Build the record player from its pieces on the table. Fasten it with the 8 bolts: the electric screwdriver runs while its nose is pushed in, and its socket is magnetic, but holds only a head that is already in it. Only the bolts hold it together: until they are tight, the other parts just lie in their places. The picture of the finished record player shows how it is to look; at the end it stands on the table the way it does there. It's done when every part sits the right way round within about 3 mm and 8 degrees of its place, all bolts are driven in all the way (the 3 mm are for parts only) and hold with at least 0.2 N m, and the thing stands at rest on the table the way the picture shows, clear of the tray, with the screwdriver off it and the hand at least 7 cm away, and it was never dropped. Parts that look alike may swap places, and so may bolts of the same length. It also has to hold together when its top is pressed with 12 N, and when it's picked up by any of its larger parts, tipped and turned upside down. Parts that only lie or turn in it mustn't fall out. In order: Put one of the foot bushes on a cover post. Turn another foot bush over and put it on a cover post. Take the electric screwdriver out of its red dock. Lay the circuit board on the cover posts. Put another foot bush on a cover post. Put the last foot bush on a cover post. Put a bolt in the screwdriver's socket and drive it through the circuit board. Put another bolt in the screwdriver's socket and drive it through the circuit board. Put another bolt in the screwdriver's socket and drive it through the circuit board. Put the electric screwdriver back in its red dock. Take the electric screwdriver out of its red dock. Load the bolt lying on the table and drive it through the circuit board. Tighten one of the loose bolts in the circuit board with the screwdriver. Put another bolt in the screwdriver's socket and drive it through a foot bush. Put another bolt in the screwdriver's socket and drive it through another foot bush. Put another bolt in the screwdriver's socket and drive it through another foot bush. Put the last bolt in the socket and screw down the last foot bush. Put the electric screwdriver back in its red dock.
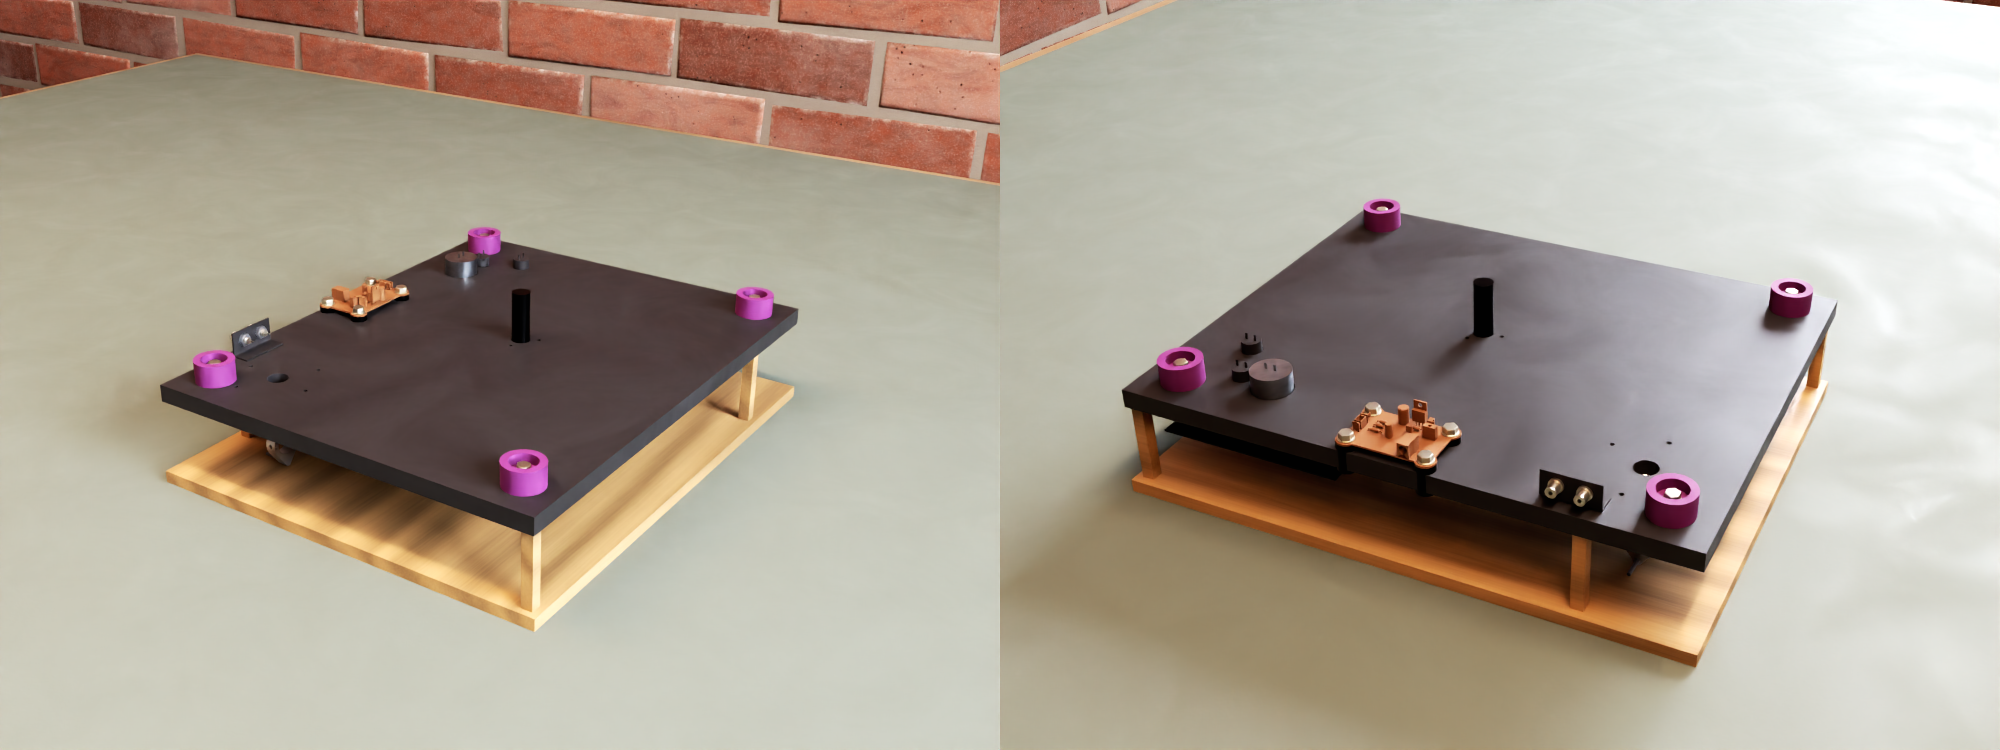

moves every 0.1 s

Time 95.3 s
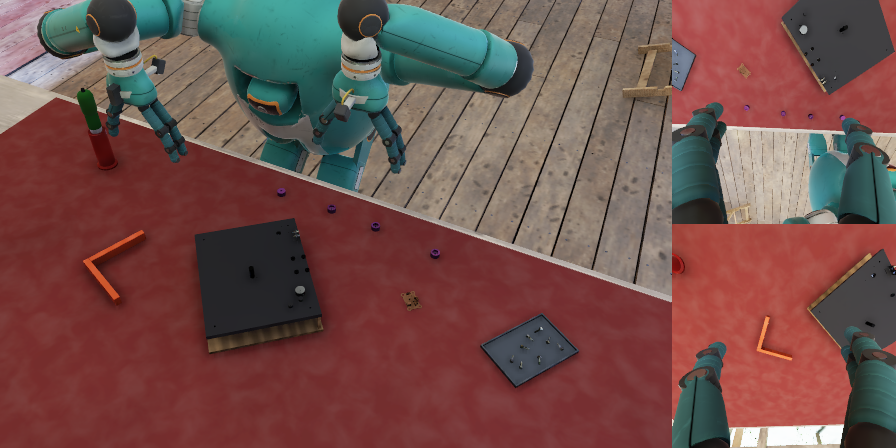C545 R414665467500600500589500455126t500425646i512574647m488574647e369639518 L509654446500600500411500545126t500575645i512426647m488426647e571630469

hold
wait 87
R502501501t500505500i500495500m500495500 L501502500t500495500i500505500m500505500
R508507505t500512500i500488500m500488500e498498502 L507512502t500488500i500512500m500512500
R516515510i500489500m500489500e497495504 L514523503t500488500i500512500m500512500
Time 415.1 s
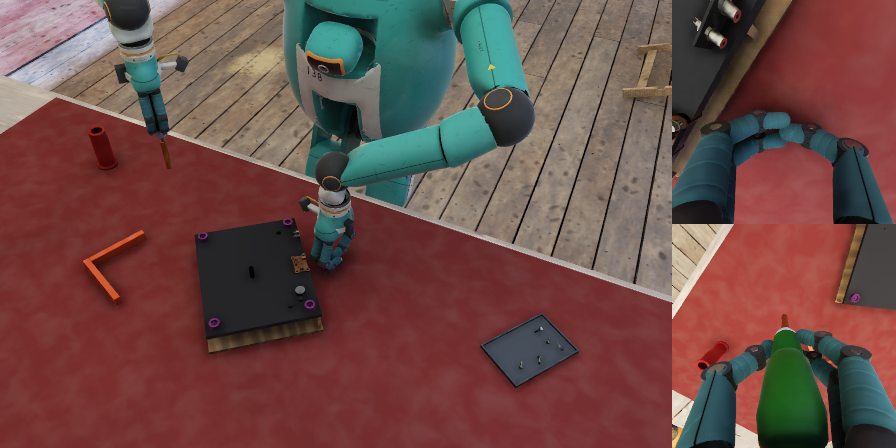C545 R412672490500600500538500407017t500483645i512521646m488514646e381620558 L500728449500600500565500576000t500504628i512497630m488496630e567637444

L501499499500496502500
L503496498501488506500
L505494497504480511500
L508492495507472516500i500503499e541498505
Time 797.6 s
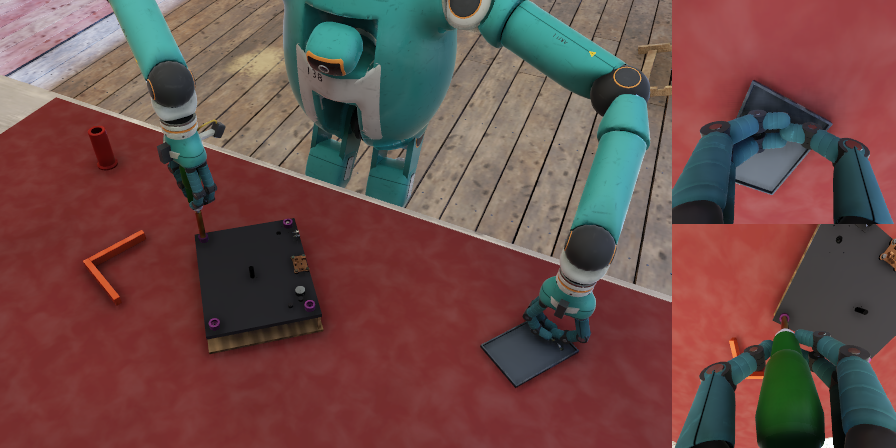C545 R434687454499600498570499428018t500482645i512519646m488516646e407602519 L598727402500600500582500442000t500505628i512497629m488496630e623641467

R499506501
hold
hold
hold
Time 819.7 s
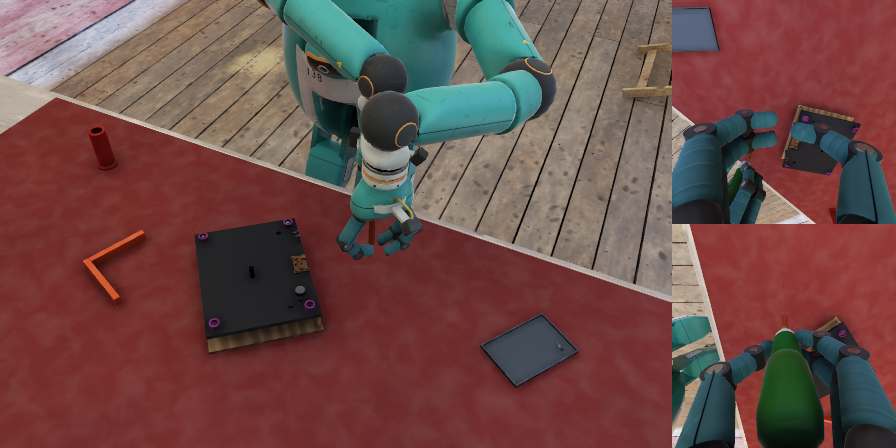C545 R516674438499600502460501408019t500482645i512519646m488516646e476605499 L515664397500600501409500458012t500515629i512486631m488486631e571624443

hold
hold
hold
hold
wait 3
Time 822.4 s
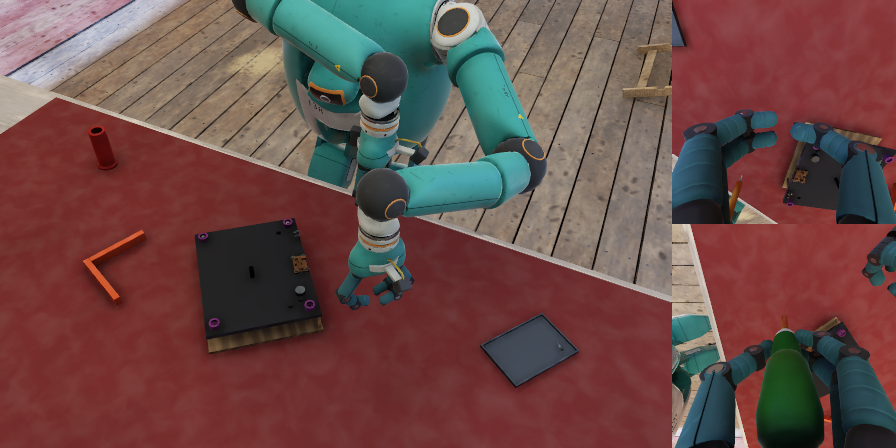C545 R517674438499600502460501408019t500482645i512519646m488516646e468608493 L515695397500600500409500459012t500515629i512486631m488486631e575657438

Re497538498 Le508508478
Re497538498 Le508508478
Re497538498 L499500500e508508478
Re497538498 Le508508478
Re497538498 Le509507478
R500501500
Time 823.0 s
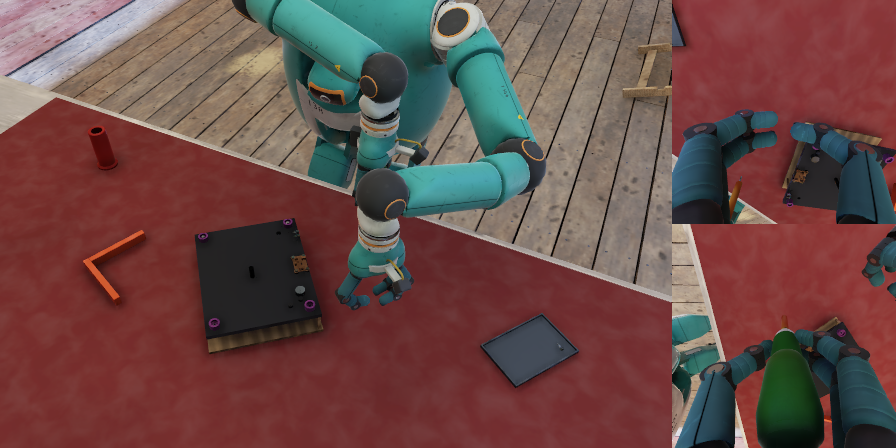C545 R517674438499600502460501408019t500482645i512519646m488516646e468608493 L515695397499600500409499459012t500515629i512486631m488486631e575657438

R500500500 L500504500
Re499503499 L500510500501500499500e503502497
R500498500e498506498 L500515500
Re497509498 L500517500e505511494
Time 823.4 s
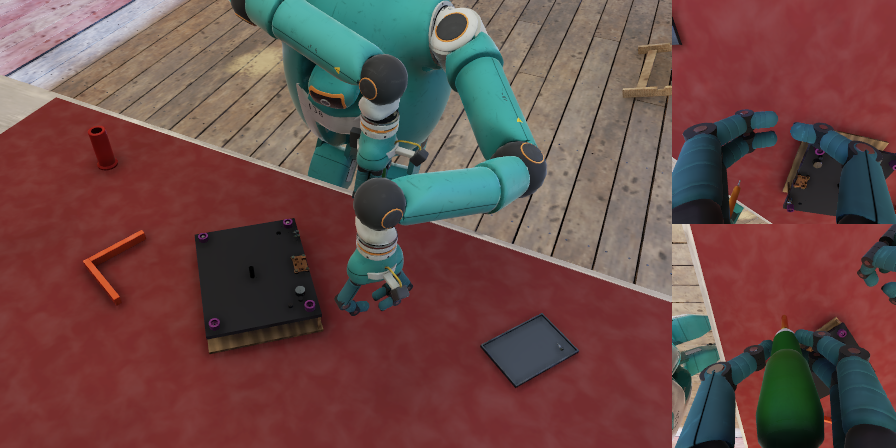C545 R517675438499600502460502408019t500482645i512519646m488516646e467610493 L515700398501600501409501459012t500515629i512486631m488486631e575659436

Re498508499 L500514500e506510495
Re499510499 L501515500
Re499511499 L500516500
R500499500 L500515500
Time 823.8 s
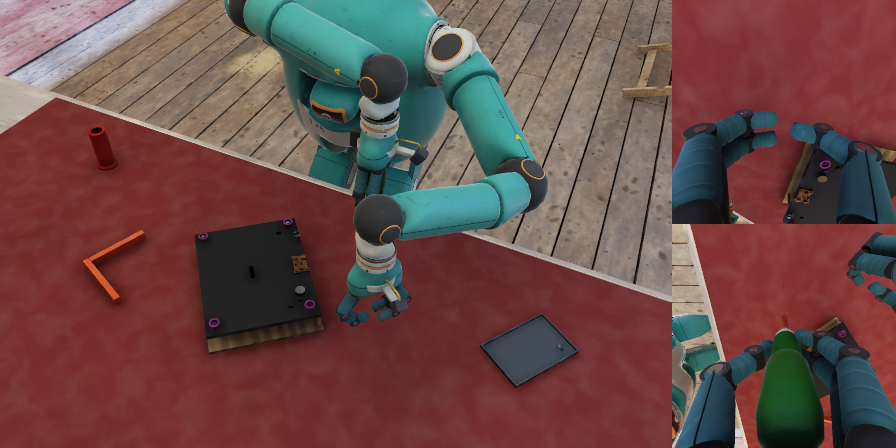C545 R517674438499600502460501408019t500482645i512519646m488516646e466615492 L515707397501600501409501459012t500515629i512486631m488486631e577666434

Re501509500 L499513500e504508497
R500500500e501511500 L500511500e504506497
R500503500e501514500 L500509500500500500500
Le503503496
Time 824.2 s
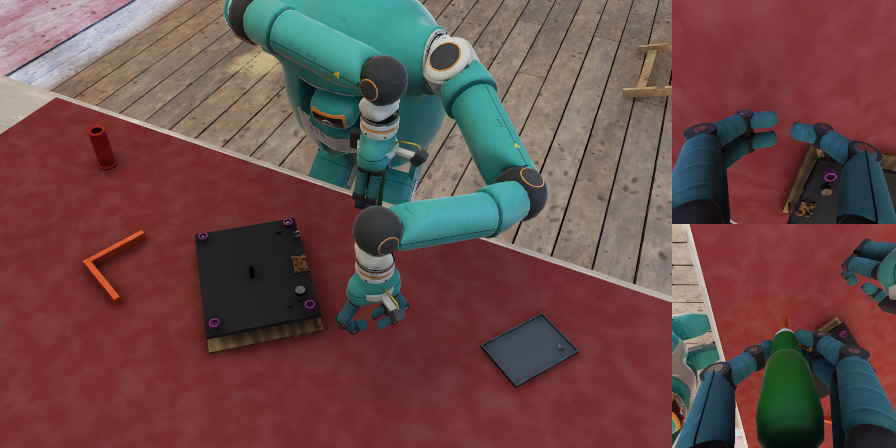C545 R517675438499600502460501408019t500482645i512519646m488516646e466619492 L515712398501600501409501459012t500515629i512486631m488486631e578670434

hold
hold
L500502501500500500500
R500501500 L500501500
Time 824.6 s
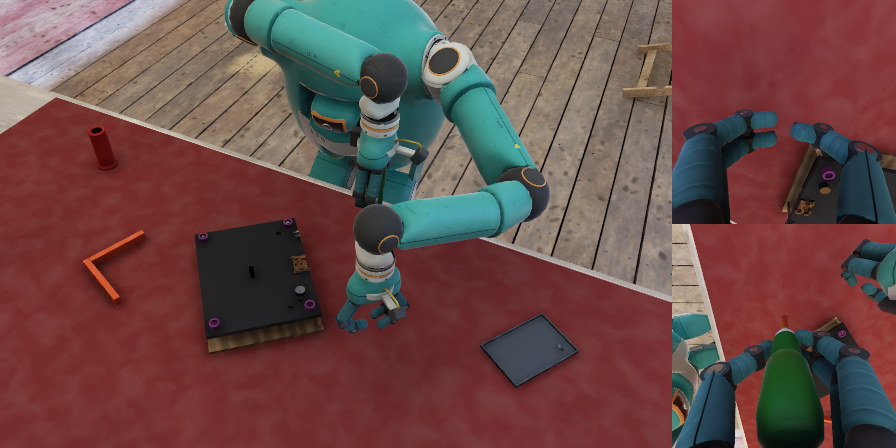C545 R517674438499600501460501408019t500482645i512519646m488516646e466619492 L515711397500600500409500459012t500515629i512486631m488486631e578669433

hold
hold
R498499501 B500501500
R497499501 B500502500
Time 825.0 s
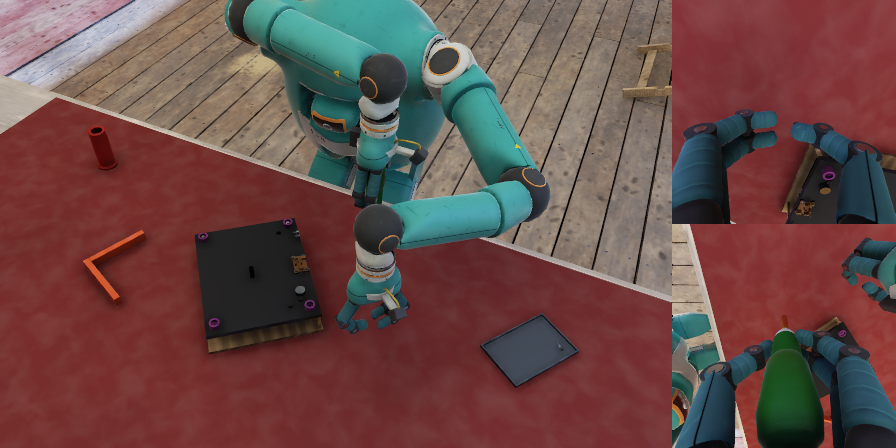C545 R516674438499600501460501408019t500482645i512519646m488516646e466619492 L515711397500600500409500459012t500515629i512486631m488486631e579669433

R497500501 B500504500
R496500502 B500505500
R495499503 B500506500
R493499503 B500507500
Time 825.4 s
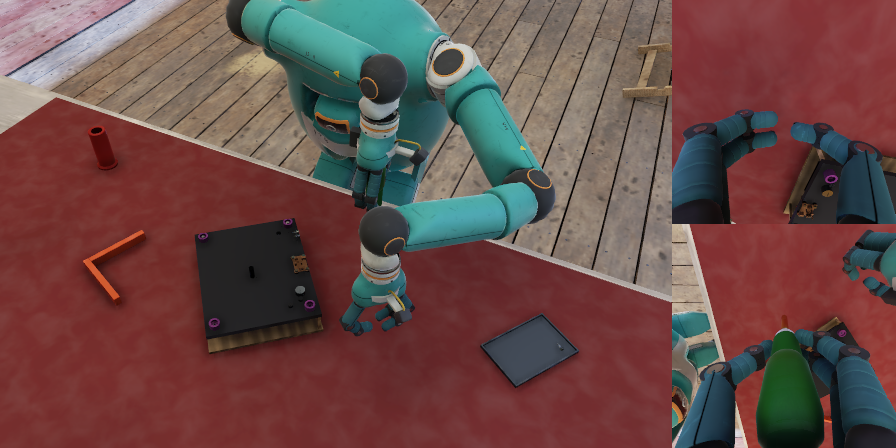C545 R516674438499600501460501408019t500482645i512519646m488516646e465617491 L517711396500600500409500459012t500515629i512486631m488486631e580669432

R492499504 B500509500
R492500504 B500510500
R491500504 B499511500
R490499505 B499511500
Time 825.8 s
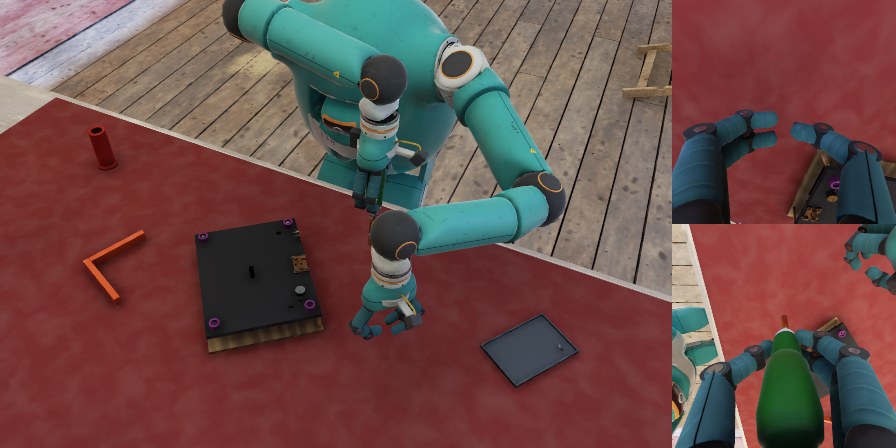C545 R516675438499600501460501408019t500482645i512519646m488516646e464616490 L521711394500600500409500459012t500515629i512486631m488486631e584669430

R489498506 B500512500
R488499506e488493504 B500513500
R487500505 B500514500
R487499507 B500515501
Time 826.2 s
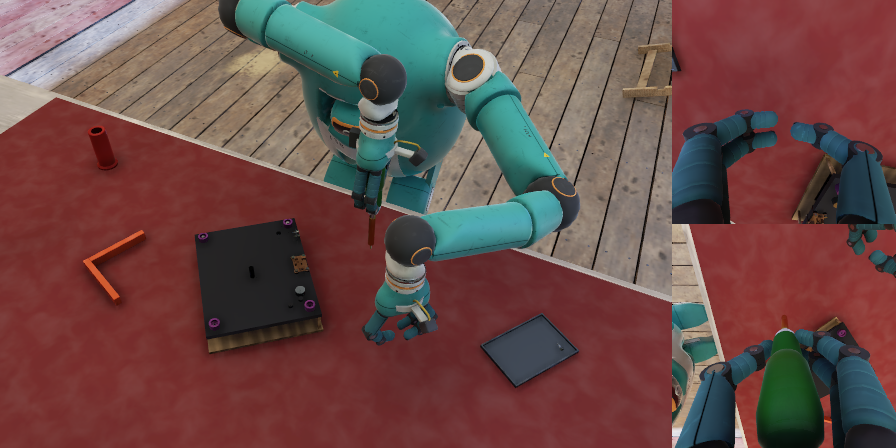C545 R516674438499600501460501408019t500482645i512519646m488516646e463613489 L527711392500600500409500459012t500515629i512486631m488486631e589669428

R487499507 B500515501
R487500507 B499516500
R486499507 B499516500
R486499507 B500516500
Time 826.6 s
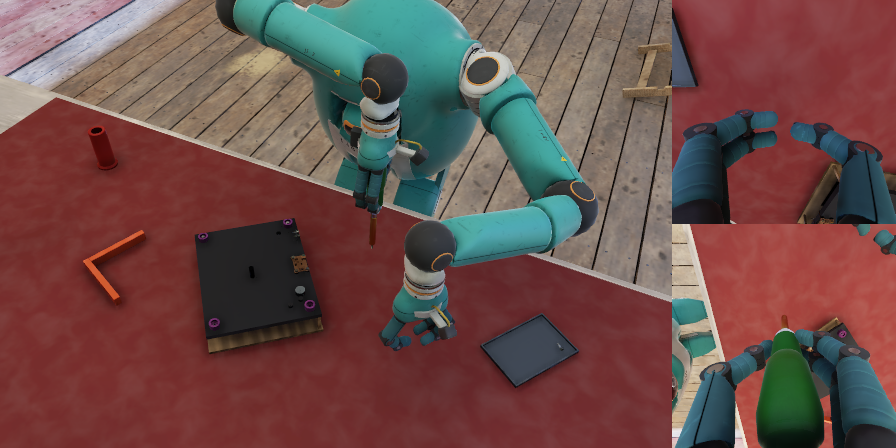C545 R517674439499600501460501408019t500482645i512519646m488516646e462612488 L533711389500600500409500459012t500515629i512486631m488486631e596669425

R485499507 B500516500
R484499507e486494506 B500517500
R485499507 B500517500
R486499507 B500516500
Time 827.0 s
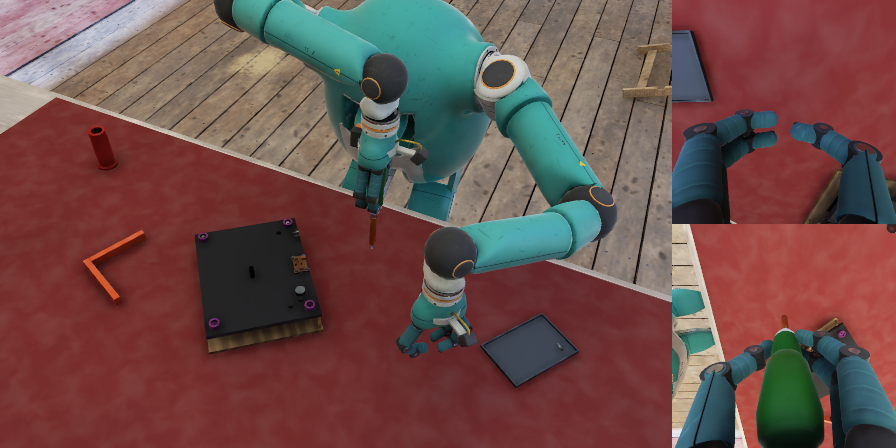C545 R517674438499600501460501408019t500482645i512519646m488516646e462609487 L540711385500600500409500459012t500515629i512486631m488486631e603669422

R486500507 B499516500
R485499507 B499516500
R486499507 B500516500
R487499506 B500515501
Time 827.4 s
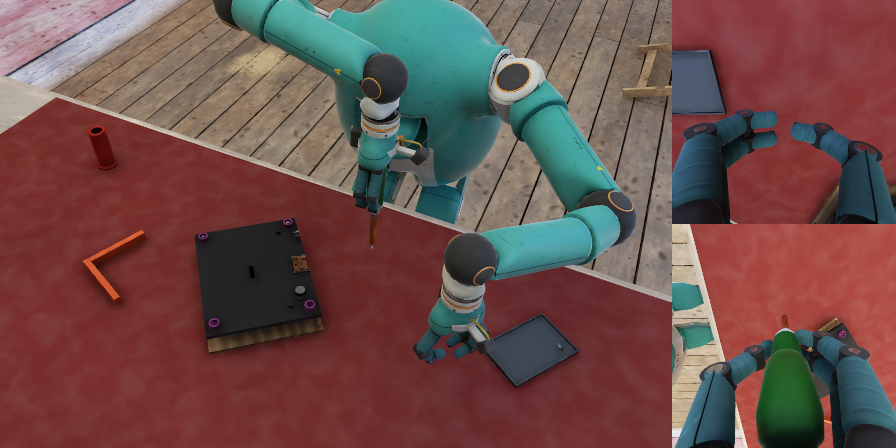C545 R517674438499600501460501408019t500482645i512519646m488516646e461609487 L546711382500600500409500459012t500515629i512486631m488486631e609669419

R488500505 B500514501
R488499506e491496506 B500513500
R488499506 B500513500
R489499505 B499512500
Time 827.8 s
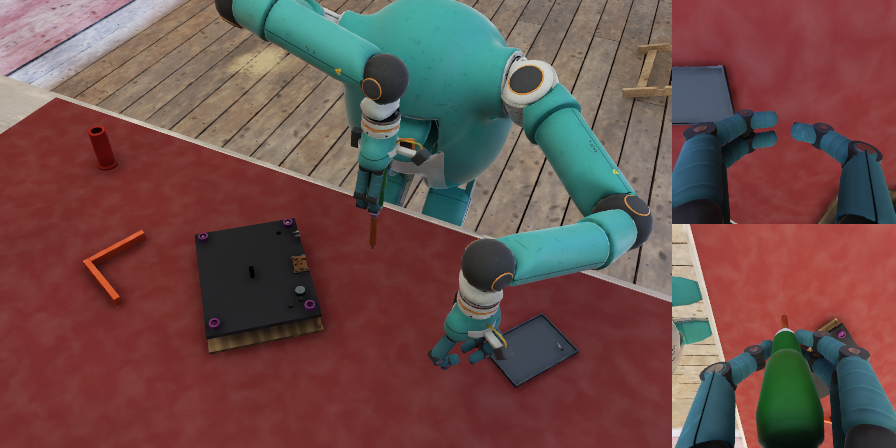C545 R517674438499600501460501408019t500482645i512519646m488516646e462608487 L552711380500600500409500459012t500515629i512486631m488486631e615669416

R491500505 B499511500
R492499505 B500510500
R492498504 B500509500
R492499503 B500508500
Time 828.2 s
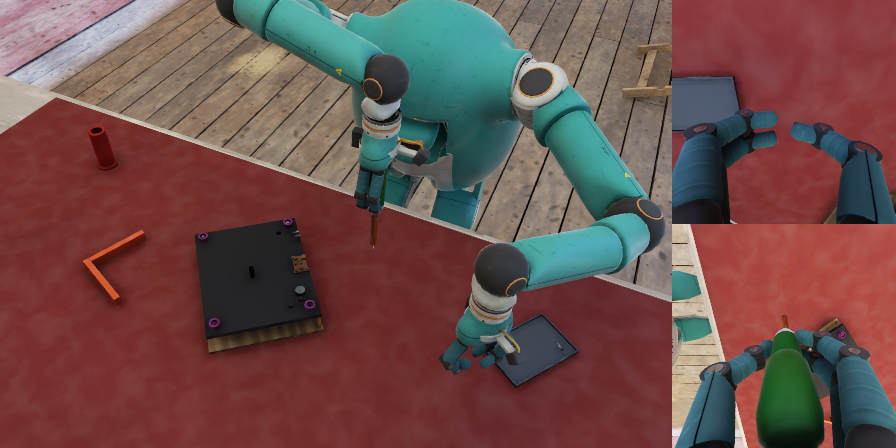C545 R517674438499600501460501408019t500482645i512519646m488516646e462608487 L556711378500600500409500459012t500515629i512486631m488486631e619669414

R494499503 B500507500
R495499502 B500505500
R496499502 B500504500
B500503500
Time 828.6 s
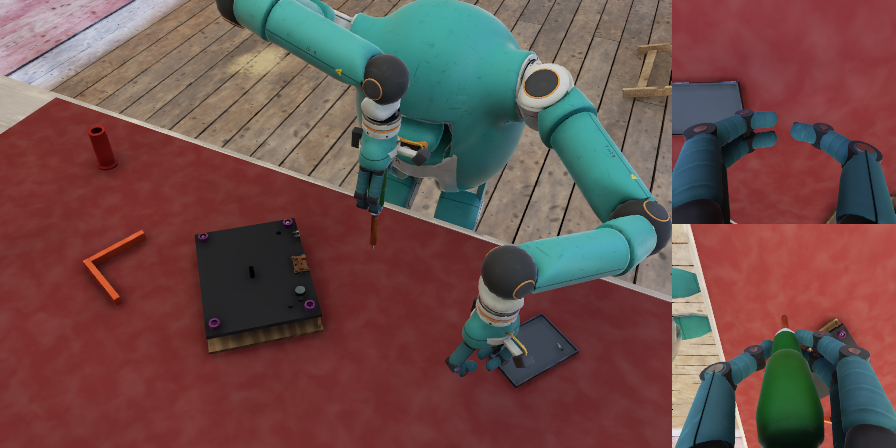C545 R517674438499600502460501408019t500482645i512519646m488516646e462608487 L558711377500600500409500459012t500515629i512486631m488486631e621669413

R499499501
hold
hold
hold
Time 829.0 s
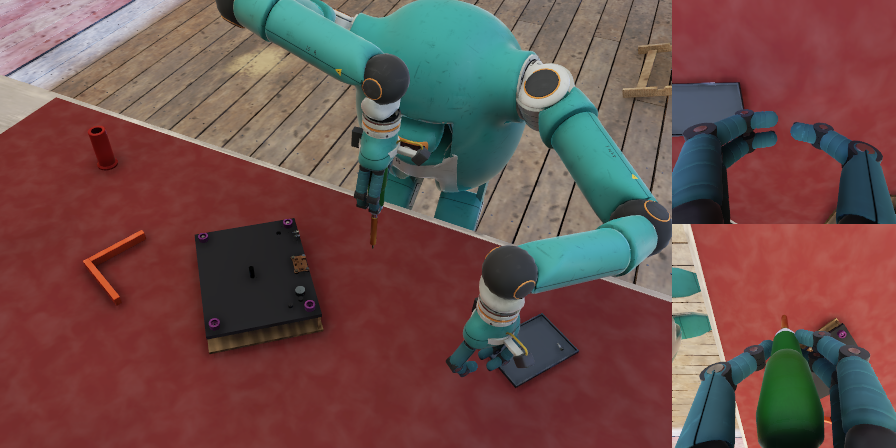C545 R517674438499600502460501408019t500482645i512519646m488516646e462608487 L558711377500600500409500459012t500515629i512486631m488486631e621669413

hold
Rm500484494
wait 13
R500496500 L504501502500504500500t500499499i500501499m500501499
R500490500 L512502506500512499500t500497499i500503499m500503499e513490502
R496485496500498500500 L520503510501521497500t500495497i500504498m500504498
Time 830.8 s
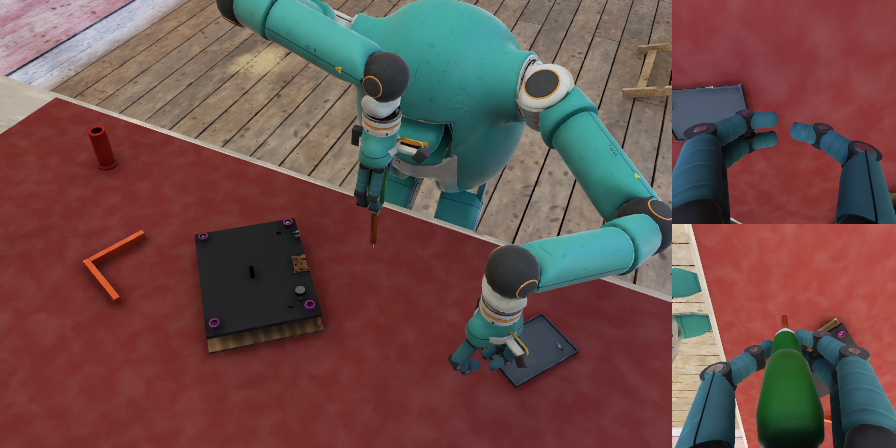C545 R517673438499600501460501408019t500482645i512519646m488516646e463607487 L560712378501600500406501467011t500514629i512487630m488487630e624667413

R489486490500494500500 L528505514502530497500t500494497i500505498m500505498
R481491482500490500500 L532507517503535497500
R473499475499486500500 L534507518504537496500t500502503i500498502m500499502
R469505470499484500500e493514494 L535508518504538496500t500504503i500497502m500497502
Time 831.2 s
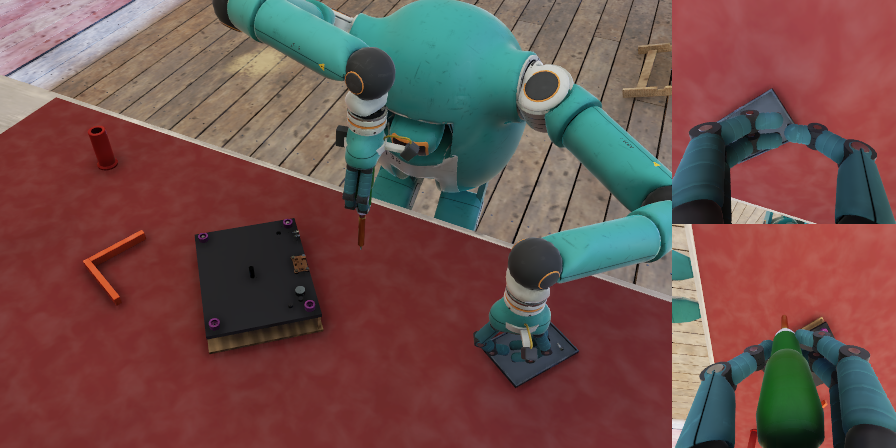C545 R509669431499600501474501403019t500482645i512519646m488516646e460610486 L574714385507600502402506517002t500510627i512491629m488491629e636664418

R467508469499483500500 L535508517505538496500
R467509469499483501500 L536507517506538496500
R467510469499483501500 L537507516506538497500
R470512474499485501500e500515491 L537507516507537497500
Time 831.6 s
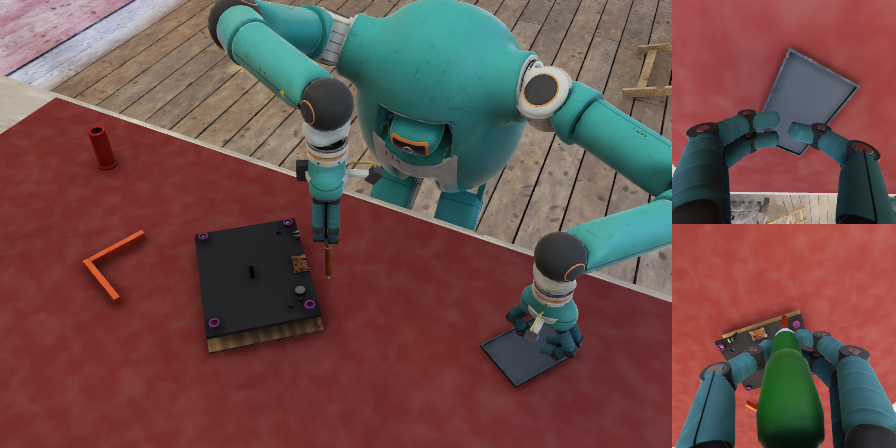C545 R494673417499600500500500400018t500482645i512519646m488516646e459618482 L590718392514599503428508569008t500513629i512488630m488488630e649659425

R478516481499489501500 L536507517507537497500
R487518489499493501500 L531507516507533498500
R495516496 L524505513506526498500
R499511499 L516503509504518499500
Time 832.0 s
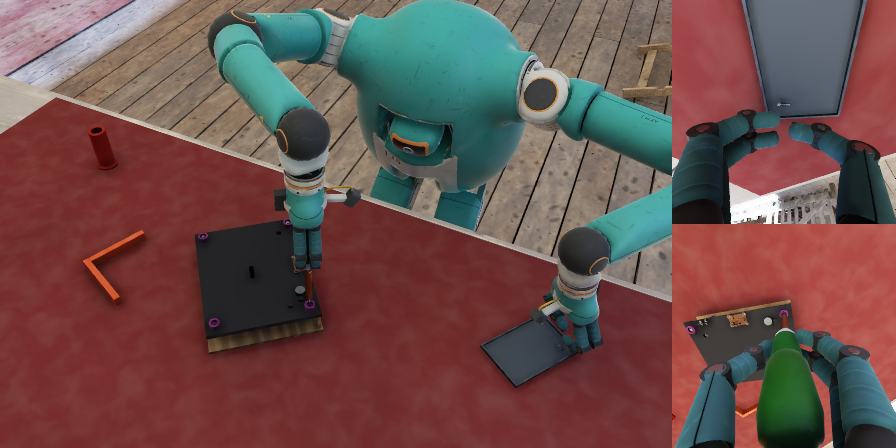C545 R488681411498600499511499401018t500482645i512519646m488516646e458623480 L604721399519598504469502595008t500513629i512488630m488488631e657652432

L507502504502508499500
hold
L500500500
hold
hold
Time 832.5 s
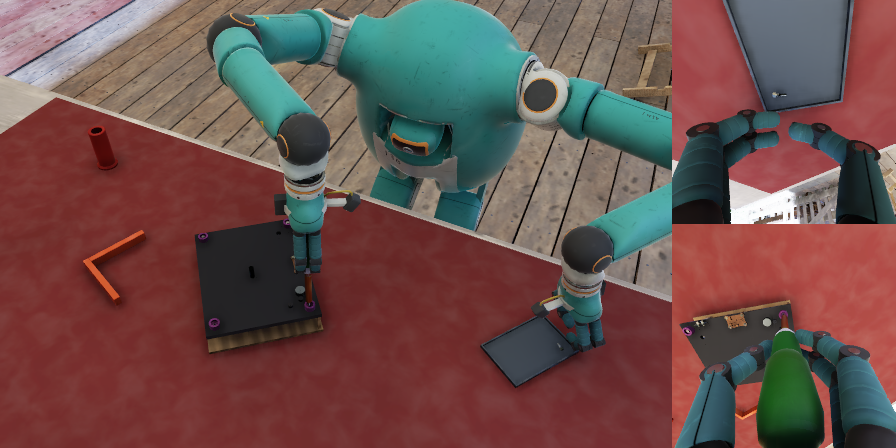C545 R488682411498600499511499401018t500482645i512519646m488516646e458624480 L606721400521598505476500597008t500513629i512488630m488488631e658651433

hold
hold
hold
hold
hold
hold
hold
hold
hold
hold
Rm500484493
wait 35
R501500501
R501500502
R501501502
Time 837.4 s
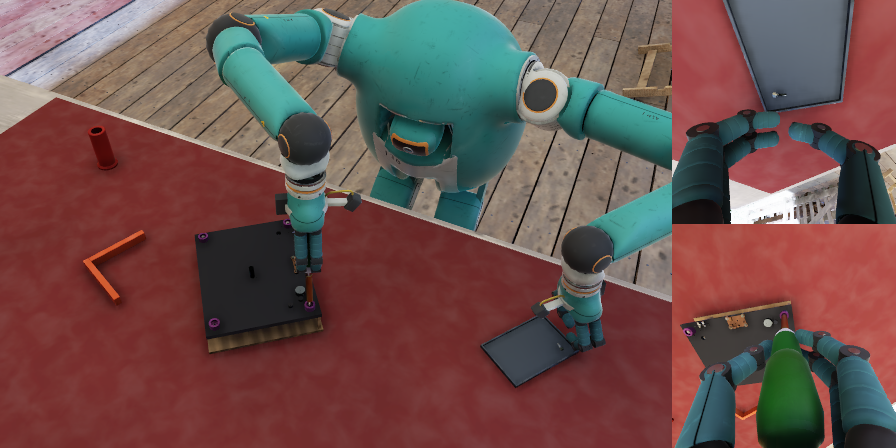C545 R488682412498600499511499401018t500482645i512519646m488516646e457624480 L606721400521598505476500597008t500513629i512488630m488488631e658651433

R500501501
R500501500
R500501500
R500501501
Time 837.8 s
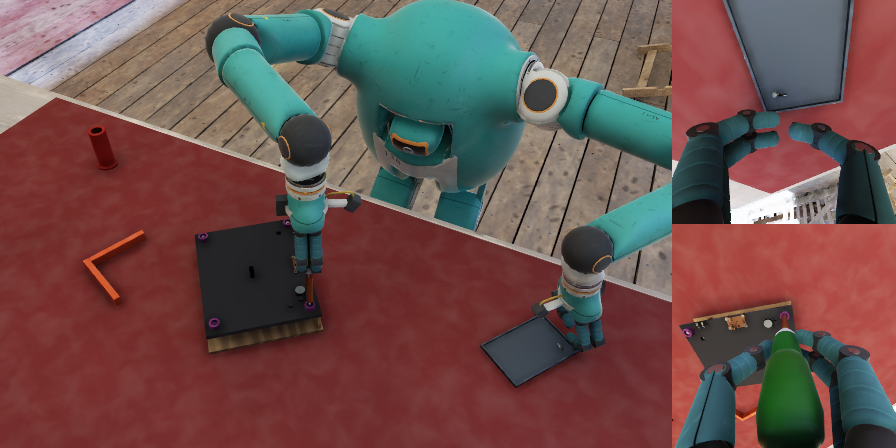C545 R488683412498600499511499401018t500482645i512519646m488516646e457624480 L606721400521598505476500597008t500513629i512488630m488488631e658651433

hold
R500501500
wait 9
R500500500
R500498500
R500497500
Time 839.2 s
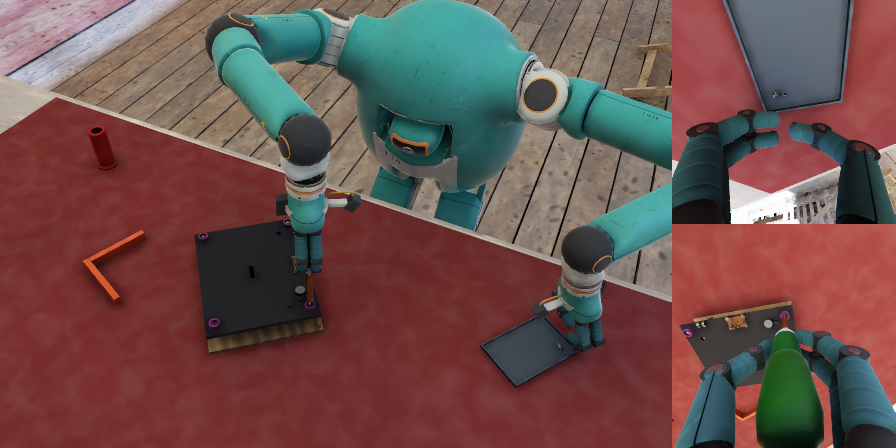C545 R488683412498600499511499401018t500482645i512519646m488516646e457624480 L606721400521598505476500597008t500513629i512488630m488488631e658651433

hold
hold
R500500500
R500502500
